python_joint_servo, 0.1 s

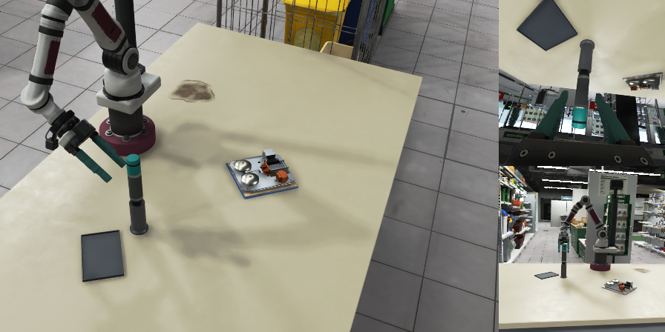R joints 96 24 127 -93 -72 51, 165 -318 941, 81 -3 -59, 1 100 -4, 54. Camera 786 -1160 1820, -24 73 -64, 93 36 7
arm.servo_j([1.674, 0.416, 2.211, -1.619, -1.256, 0.895])
arm.gripper.move(0.054)

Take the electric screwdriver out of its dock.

arm.servo_j([1.626, 0.539, 2.192, -1.560, -1.214, 0.812])
